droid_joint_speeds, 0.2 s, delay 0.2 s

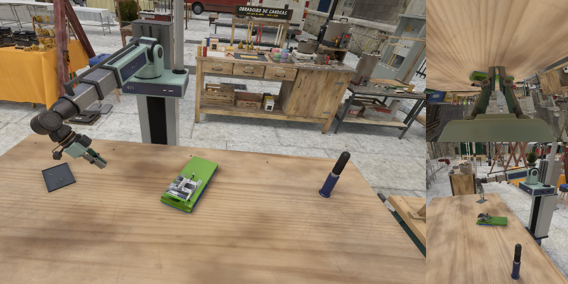R joints 15 80 94 94 31 -96 64, 640 -41 104, -11 56 -82, -98 -18 1, 6. Torso joints 670. Base. Camera 1279 359 686, -82 4 -57, -1 100 8

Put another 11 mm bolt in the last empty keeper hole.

[-0.56, 0.09, -0.022, -0.022, -0.48, 0.22, 0.25, 1.00, 0.000, 0.000, 0.000, 0.00]
